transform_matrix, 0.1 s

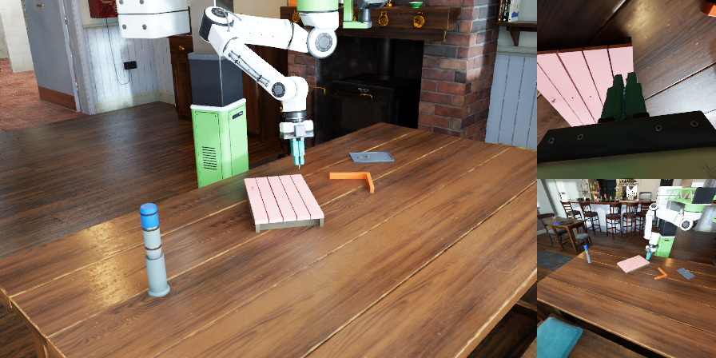R 387 -327 93, 13 -17 -98, 77 64 0, 6. Base. Camera 962 -1735 625, -41 84 -36, 90 42 -3
matrix: -0.621 0.772 0.133 0.387 0.754 0.635 -0.169 -0.327 -0.216 -0.005 -0.976 0.093; gripper: 0.006
base: 0.000 0.000 0.000

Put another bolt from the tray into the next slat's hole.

matrix: -0.409 0.904 0.127 0.368 0.854 0.428 -0.296 -0.365 -0.322 -0.013 -0.947 0.088; gripper: 0.000
